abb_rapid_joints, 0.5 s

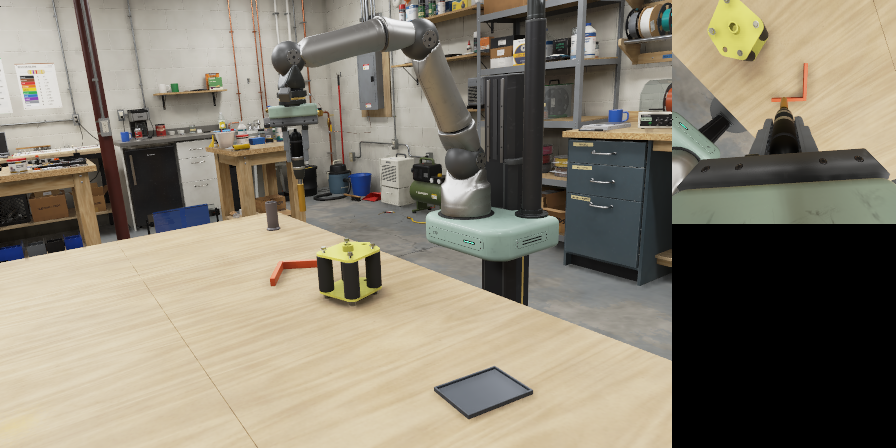R joints -12 23 -17 79 7 79 115, 581 0 295, 0 0 -100, 87 -50 -1, 30. Torso joints 429. Base. Camera 1103 1093 426, -47 -85 -24, -86 50 -7
MoveAbsJ [-11.8,23.4,-16.8,79.1,6.8,78.5,114.8], vmax, fine, tool0;
g_MoveTo 29.8;
Set_torso [428.6];
Set_base [0.0,0.0,0.0];

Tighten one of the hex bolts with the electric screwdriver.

MoveAbsJ [-20.1,29.6,-14.3,71.1,7.4,80.1,126.2], vmax, fine, tool0;
g_MoveTo 0.9;
Set_base [0.0,0.2,0.0];
